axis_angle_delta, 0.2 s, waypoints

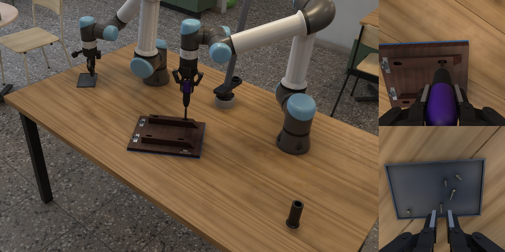R 296 -666 811, 0 -1 -100, -74 -67 0, 13. L 293 -10 977, 2 -1 -100, -50 87 -2, 31. Camera 1465 943 1866, -63 -50 -59, -64 77 4

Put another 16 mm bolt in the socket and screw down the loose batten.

right position: 0.1 0.0 0.0; rotation: 0.09 -0.88 0.47 0.4
left position: 0.0 0.0 -0.5; rotation: -0.54 0.84 -0.01 0.1; gripper: 2.1
